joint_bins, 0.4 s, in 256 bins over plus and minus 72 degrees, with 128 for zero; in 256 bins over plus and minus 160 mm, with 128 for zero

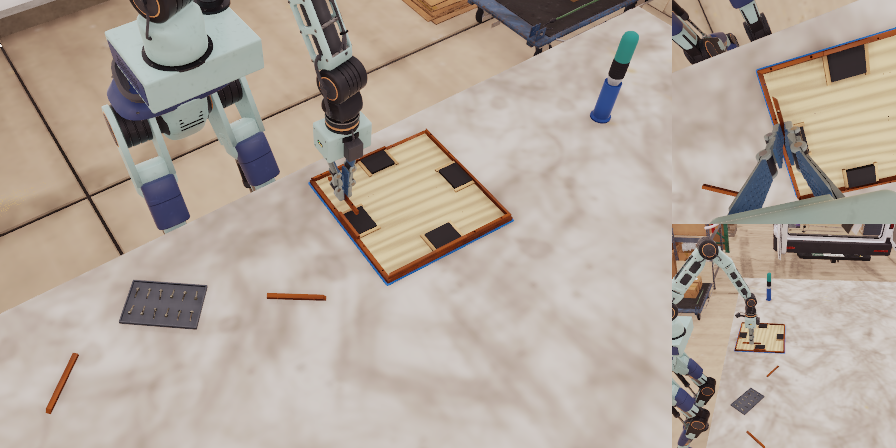R joints -25 36 -7 116 8 28 16, 440 142 69, 0 0 -100, 6 100 0, 5. Torso joints 355. Base. Camera 1208 -375 1099, -53 34 -78, 56 83 -1

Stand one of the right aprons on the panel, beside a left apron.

129 126 130 143 129 115 126 0 128 128 128 128
